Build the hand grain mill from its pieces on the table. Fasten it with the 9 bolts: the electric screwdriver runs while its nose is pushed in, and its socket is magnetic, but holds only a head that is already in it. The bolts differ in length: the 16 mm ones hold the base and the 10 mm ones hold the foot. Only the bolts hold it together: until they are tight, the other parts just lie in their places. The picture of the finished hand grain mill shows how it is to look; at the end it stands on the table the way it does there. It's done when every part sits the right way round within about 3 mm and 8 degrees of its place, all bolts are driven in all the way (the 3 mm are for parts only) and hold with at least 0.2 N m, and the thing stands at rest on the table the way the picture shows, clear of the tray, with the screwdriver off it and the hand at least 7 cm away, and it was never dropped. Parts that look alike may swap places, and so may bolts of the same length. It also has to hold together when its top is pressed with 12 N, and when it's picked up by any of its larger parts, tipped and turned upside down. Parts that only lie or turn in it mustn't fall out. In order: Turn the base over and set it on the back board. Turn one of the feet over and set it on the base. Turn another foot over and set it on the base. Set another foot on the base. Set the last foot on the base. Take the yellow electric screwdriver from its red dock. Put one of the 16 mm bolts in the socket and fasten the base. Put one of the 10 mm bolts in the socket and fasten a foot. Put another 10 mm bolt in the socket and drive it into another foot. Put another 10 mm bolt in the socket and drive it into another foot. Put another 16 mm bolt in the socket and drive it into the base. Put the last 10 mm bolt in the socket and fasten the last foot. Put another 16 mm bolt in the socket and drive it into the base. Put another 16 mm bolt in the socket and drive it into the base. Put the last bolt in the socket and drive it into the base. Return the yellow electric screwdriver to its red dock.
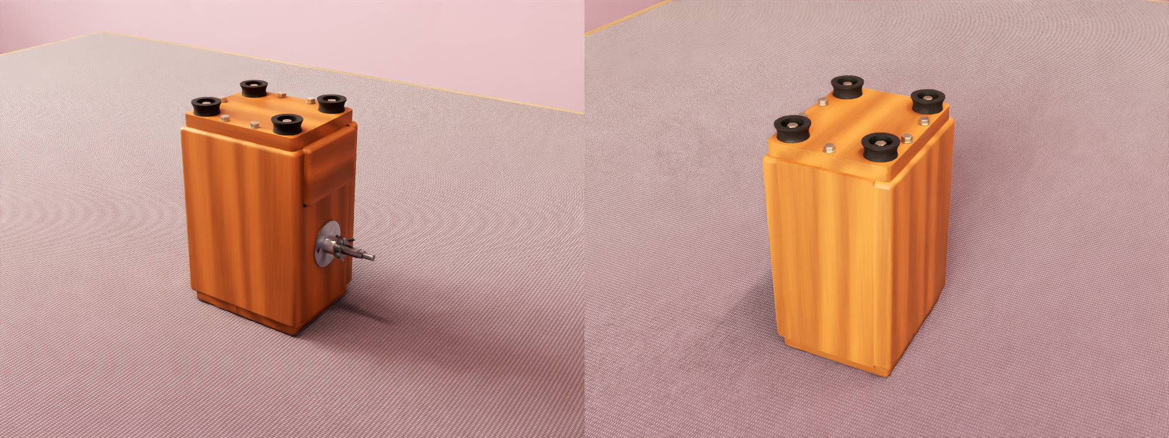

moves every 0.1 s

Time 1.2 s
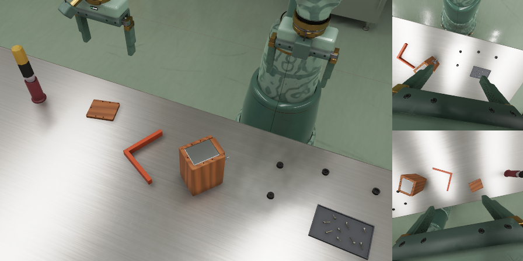C551 R450646435499600501408498540110e455564503 L555648410501600499591499459110e615601450

hold
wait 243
B499497503
B498491509
B496484517
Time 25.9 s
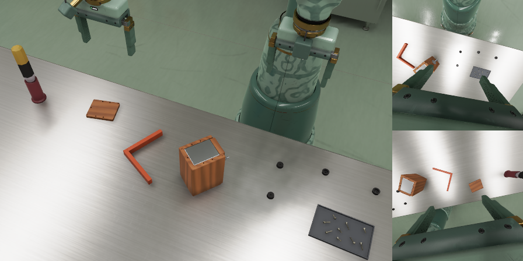C551 R450646434499600501408498539110e454564502 L555648410500600499592499460110e614601452

B494477524
B492470530
R499500501 B492465534
B492463537
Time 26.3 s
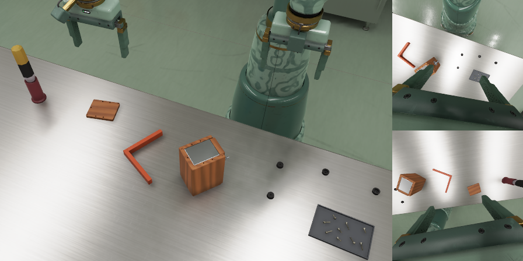C551 R445646431499600501405498532110e444564499 L552648416501600499595499468110e608601462

B491462539
B491462539
B491465535
B492469531
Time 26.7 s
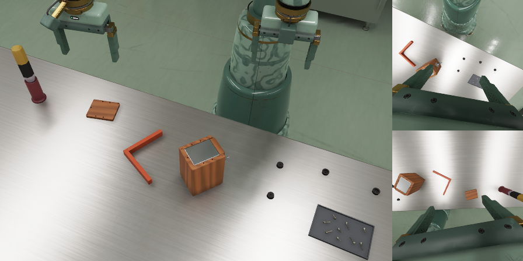C551 R440646426499600501403499522110e432564494 L548648422501600499597499477110e599601474

B494474526
B496481519
L502500499 B497488512
hold
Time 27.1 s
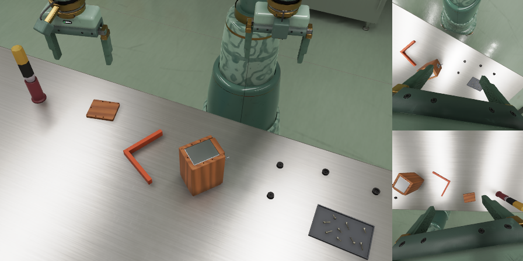C551 R437647423499600501401499515110e425564490 L545648426501600499599499484110e593601481

hold
hold
hold
hold
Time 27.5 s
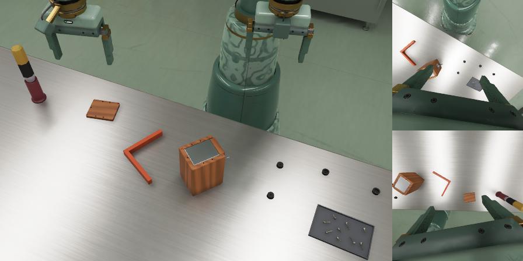C551 R437646423499600501401498515110e425564490 L546648426501600499599499484110e593601481

hold
hold
hold
hold
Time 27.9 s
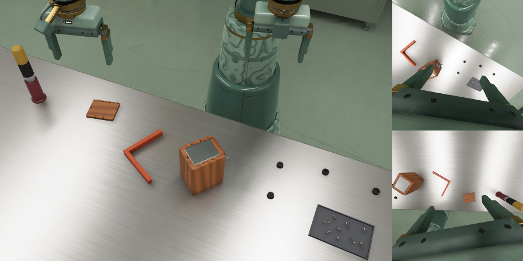C551 R437646423499600501401499515110e425564490 L545648426501600499599499484110e593601481

hold
hold
hold
hold
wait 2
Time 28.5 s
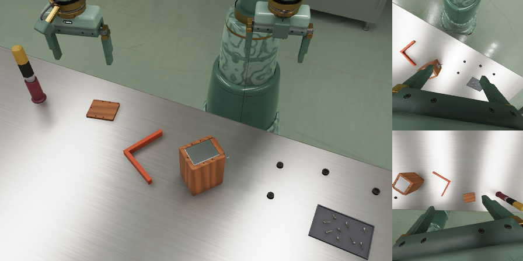C551 R437646423499600501401499515110e425564490 L545648426501600499599499484110e593601481

hold
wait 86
Le504500496
Le515499486
Le525496476
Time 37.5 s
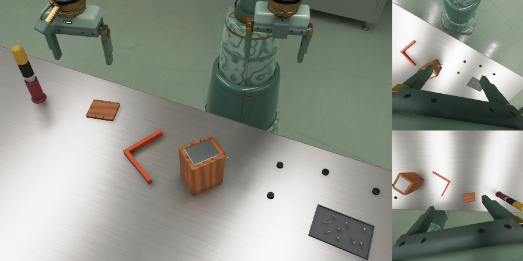C551 R437646423499600501401499515110e425564490 L545648426501600499599499484110e595601478

Le529493470
L501500500e528489468
Le526486467
Le523483466
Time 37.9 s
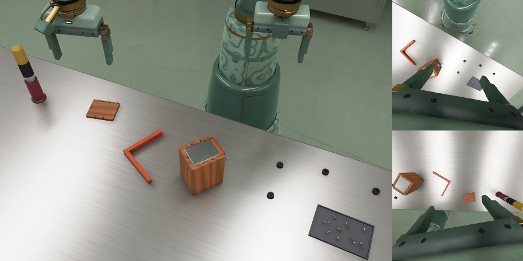C551 R437646423499600501401498515110e425564490 L545648426501600498599499484110e606597466

Le520481466
Le517479467
R500498502 L503497499e514482475
R499496504 L507494498
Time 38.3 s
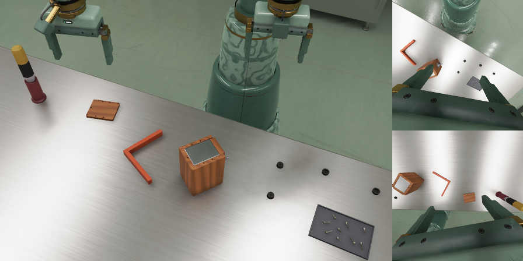C551 R437646423499600501401498515110e425564490 L546648425501600498599499484110e613589453

R498493508 L514488496
R497489511 L521483494
R495485516500501500500 L528476491
R494481520 L534471488
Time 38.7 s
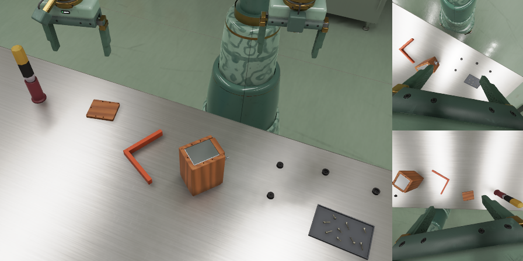C551 R436642427498600500401498516110e421561494 L553641423500600498599499484110e621586451

R493478524 L537468486e535478488
R492476526 L538467486
R491475527500501500500 L538467486
R491474528 L537467486
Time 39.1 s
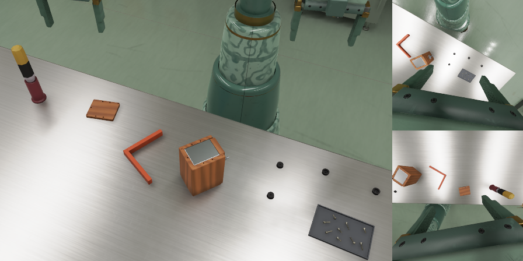C551 R433632437498600500401498517110e415552504 L568628417500600498599500484110e635577447

R491473528 L538467486
R492474528501501499500 L538467486
R492474528 L538467486
R491473528501501500500 L538467485
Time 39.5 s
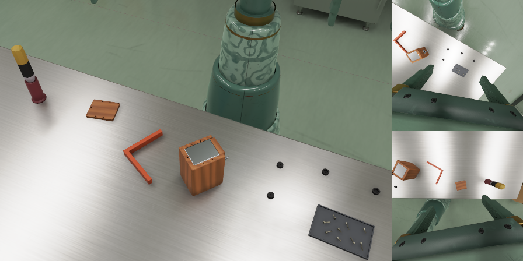C551 R429622449499600500402499518110e410540515 L584614411500600498599500484110e648566446

R491475526 L538467485
R493478524 L537468486
R494481520500501499500 L534472487e517481505
R494484516 L529476489
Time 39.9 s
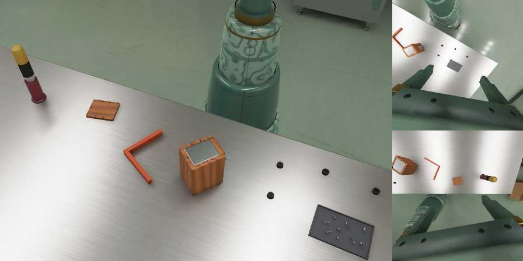C551 R426612459498600500402498519110e409528524 L599601405500600498599499484110e657556448

R496489512 L521482492
R497493508501500500500 L514487495
R498496504 L507494498
hold
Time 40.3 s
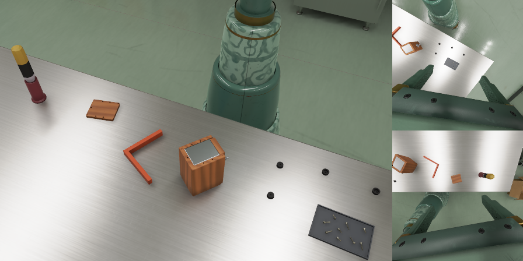C551 R425609463499600501402499519110e409524528 L606595402500600499599499484110e661552449

hold
hold
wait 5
R500501500
R500503500 L501502501
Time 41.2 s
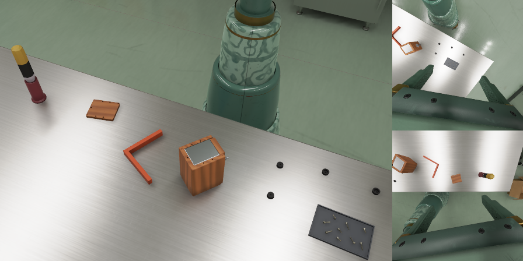C551 R425609463499600501402499519110e409524527 L605596402501600499599499484110e661552449

R500506500 L501506501e503501499
R500510501 L501511500
R500514501e500513500 L500514500
R500516500e500515500 L500516500e502510499
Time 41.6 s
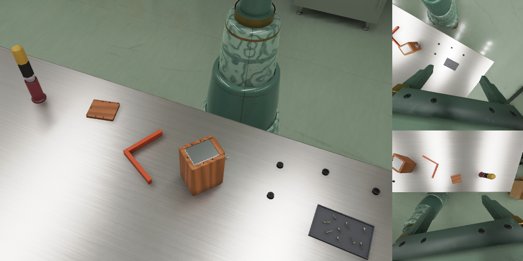C551 R425613463499600501402499519110e409527527 L606599402501600499599499484110e661554449

R500521500e500521500 L500521501
R500522500e500522500 L501522500
R500524500e500524500 L500525500e502520498
R500528501e500527500 L500528500e502522498
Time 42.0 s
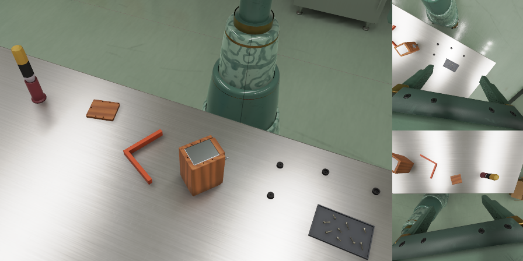C551 R425622463499600501402499519110e409537527 L606609402501600499599499484110e662562448

R500531500e500530499 L500531500e503526498
R500534500e500532499 L500533501e503530498
R500535500e500533499 L500535501e503532497
R500536500e500534499 L500537500e504535496
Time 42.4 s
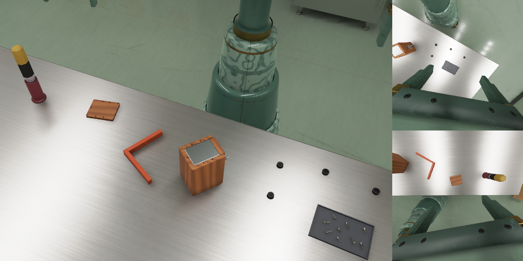C551 R425636463499600501402499519110e409550527 L606623402501600499599499484110e662573449

R500538500e500535499 L500538500e505537494
R501539500e500536498 L500539501e507539493
R500542500e500538498 L501540500e508541491
R501545500e500540497 L501541500e510543489
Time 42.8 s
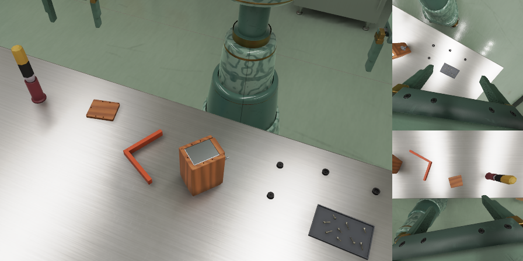C551 R425652463499600501402499519110e409563526 L606640402501600499599499484110e661587450

R501545500e500541497 L500541500e512544486
R500544501e500545499 L500541501e513546484
R500542500e501549501 L500541500500500500500e516548482
R501540498e501552502 L500540500e518548479
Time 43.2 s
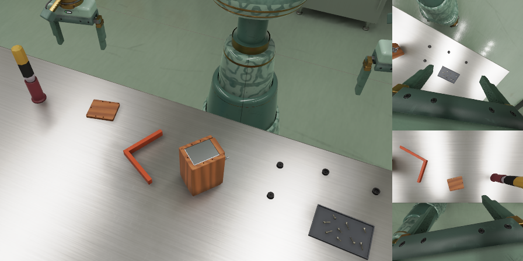C551 R424669463499600499402499519110e409573522 L606657402501600499599499484110e660602451

R502543499e502555502 L500539501e520549477
R503549500e502556502 L501537501e523550475
R503552503e503555504 L501536500e525551473
R502553506e503550505 L500533500e526550471
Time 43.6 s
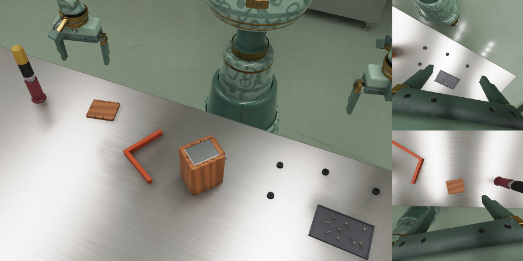C551 R425681460497600501401497515110e409586519 L606673402501600500599499484110e659615451

R499551509 L500532501e528550469
R498546509e504536503 L500530501e529549468
R497538507 L501527501e530548467
R499527502e504515495 L501523501e531546466
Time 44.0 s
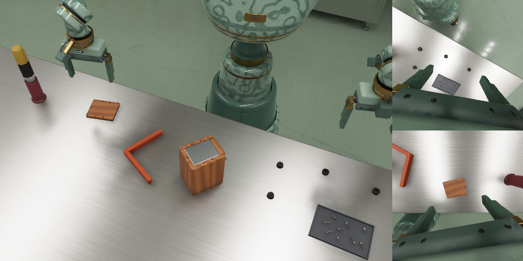C551 R425699463499600501402499519110e409600519 L606686402501600500599499484110e659626451

R500520500e504509492 L501520501e531543466
R499516500e505505493 L501517500e531540466
R500513501e507504494 L501514500e530536466
R500509501e508500495 L500511501e529532467
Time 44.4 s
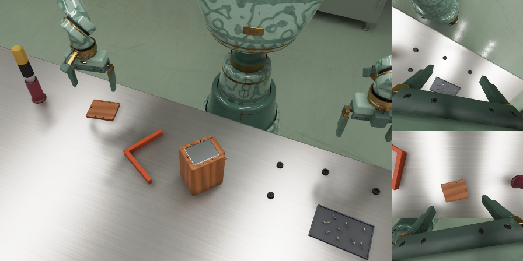C551 R425708462499600501402499518110e408606516 L606693402501600499599499484110e660634449

R499502501e509493496 L500507501e527528469
R499499501e510489496 L501503501499500501500e527524470
Re511488497 Le526522471
Re511484495 Le525517472
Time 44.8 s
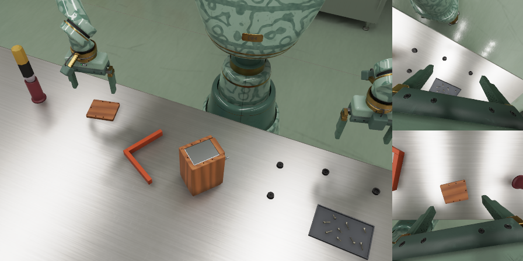C551 R425708462498600501402498519110e408607516 L606695402501600499599499484110e661636449

Re511486493 Le524519472
Re511487493 Le525519471
Re511487494 Le525519471
R500500501e511487494 Le525519471
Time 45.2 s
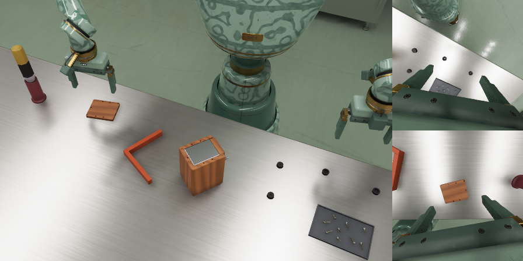C551 R425708462498600501402498519110e408607516 L606695402501600499599499484110e661636449

Re511487494 Le525519471
Re511487494 Le525518471
Re511487495 Le525518471
hold
R500505501e500507504 L500505501e503501499
R501514501e500516502 L500514501e503505496
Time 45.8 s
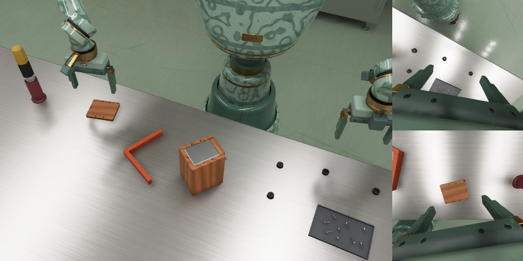C551 R425710463499600501402499519110e408608517 L606697402501600499599499484110e662636449

R500523501e500524501 L500523500e503513494
R500526500e500527501 L500526499e504518494
R500525500e499525500 L500525500e504519494
R500521500e499521498 L500521501e503517494
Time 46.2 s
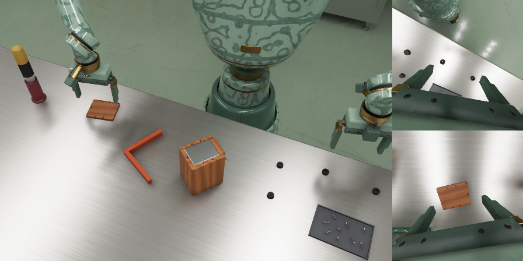C551 R425721463499600501402499519110e408618516 L606708402501600499599499484110e663643447

R500515501 L501514500
R500505500 L500504500
hold
R500500501
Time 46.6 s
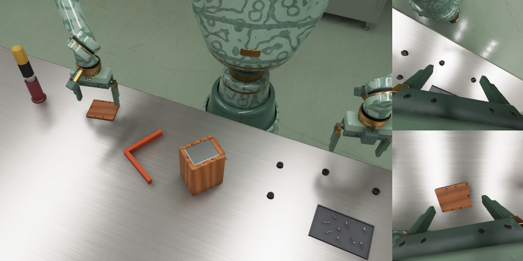C551 R425723463499600501402499519110e408621516 L606709402501600499599499484110e663645446

hold
hold
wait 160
R500499500
L500499500
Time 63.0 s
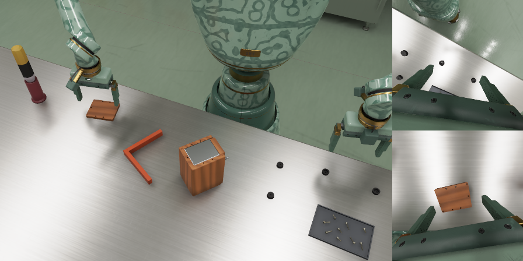C551 R425723463499600501402499519110e408621516 L606710402501600499599499484110e663645446

R500499500e501506507 Le502503499
R500499500e501511511
Re502515514 L500499501e504508497
Re502516514 Le505508496
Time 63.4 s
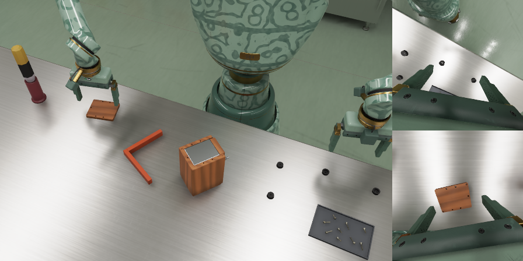C551 R425723462499600501402499519110e408624519 L606710402501600499599499484110e664647445

Re503518515 Le505510495
Re503520515 Le504511495
Re504520514 Le504511495
Re504519512 Le504511495
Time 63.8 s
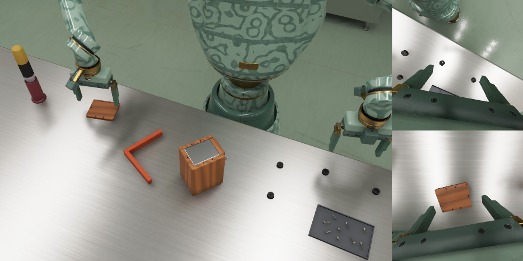C551 R425723462498600500402498519110e410633525 L606709402501600499599499484110e666651443

Re504518510 Le503511495
Re504516509 L500500499e503510495
Re503514507
R500501501
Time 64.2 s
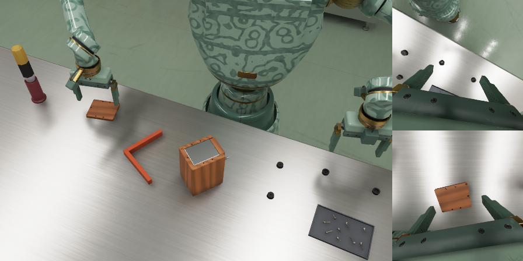C551 R425723463499600501402498519110e411640529 L606710402500600499599499484110e667655441

R500501500e501507503 L500500500e501505498
L500501501
hold
hold
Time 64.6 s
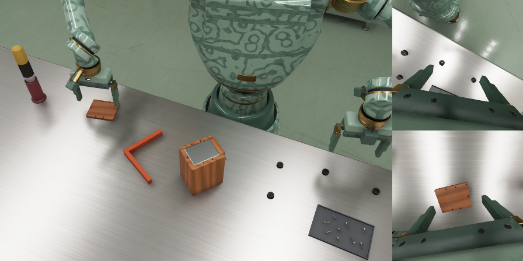C551 R425723462499600501402498519110e412642530 L606710402501600499599499484110e668657441

hold
R500500501
hold
hold
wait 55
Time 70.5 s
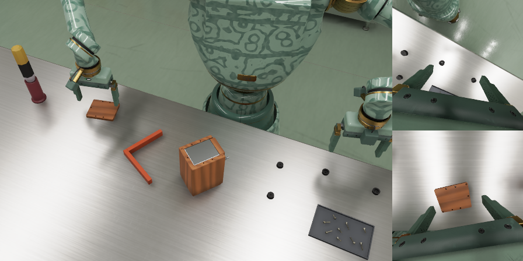C551 R425723463499600501402498519110e411641529 L606710402501600499599499484110e668657441

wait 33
R501502500
R502504499
R504508498
R506512497
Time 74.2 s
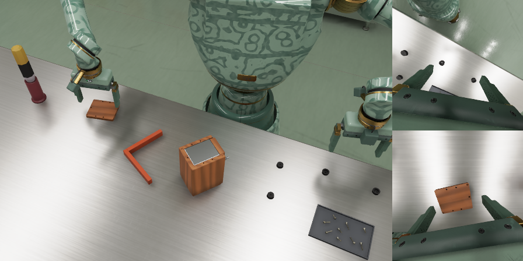C551 R426725462499600501402498519110e411641528 L606710402501600499599499484110e668657441

R505515498500501500500
R504516499
R502513500
R501509500499500500500
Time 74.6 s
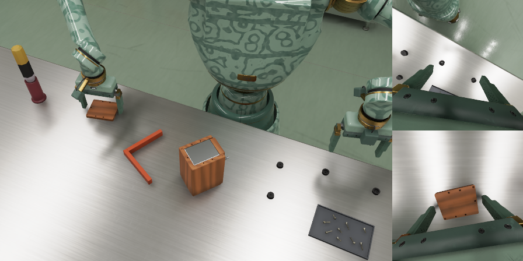C551 R427731461499600501402498520110e409641523 L606710402501600499599499484110e668657441

R500505500
hold
hold
R500500500500500500460
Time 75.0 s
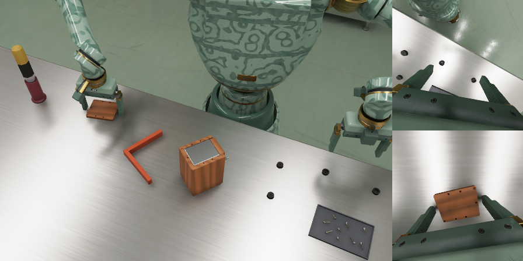C551 R427732461499600500402499520110e409642523 L606710402501600499599499484110e668657441

R500500501500500500460
R500500501500500500460
R500500500500500500490
R500500500500500500490
R500500500500500500490
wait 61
R500499500
R500497500500499500500 L499497500
